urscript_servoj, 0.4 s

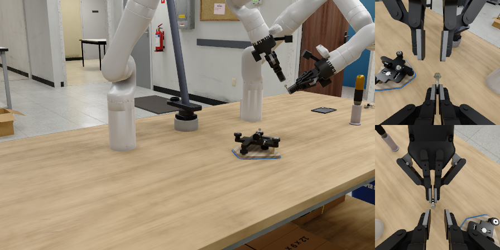R joints 33 26 -43 100 43 37 127, 337 166 1011, 29 41 -86, 72 -69 -8, 22. L joints -22 43 -25 95 -18 86 134, 366 218 958, -59 -54 -59, -74 66 13, 4. Camera 1216 -934 1189, -76 59 -26, 61 79 0
servoj([0.5758, 0.4594, -0.7468, 1.7450, 0.7542, 0.6404, 2.2138]) # right
rq_move(189) # right
servoj([-0.3868, 0.7580, -0.4353, 1.6515, -0.3213, 1.5026, 2.3320]) # left
rq_move(244) # left

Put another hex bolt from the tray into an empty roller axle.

servoj([-0.3849, 0.7727, -0.4580, 1.6395, -0.3321, 1.5049, 2.3609]) # left
rq_move(255) # left
